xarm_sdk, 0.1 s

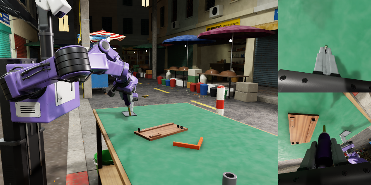R 404 122 1006, 2 68 -74, -94 27 22, 31. L 356 520 845, 0 -33 -94, -99 12 -4, 2. Base. Camera 603 -950 1203, -12 98 -15, 99 12 0
right.set_servo_cartesian([404.3, 121.9, 1006.1, 163.2, 39.8, -116.8])
right.set_gripper_position(282)
left.set_servo_cartesian([356.0, 520.0, 844.6, -177.5, -19.3, -97.6])
left.set_gripper_position(16)
base.move(0.0, 0.0, 0.0)

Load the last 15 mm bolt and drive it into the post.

right.set_servo_cartesian([404.0, 121.7, 1007.0, 163.1, 39.9, -116.9])
right.set_gripper_position(196)
left.set_servo_cartesian([368.5, 449.0, 848.9, -177.7, -25.4, -95.8])
left.set_gripper_position(0)
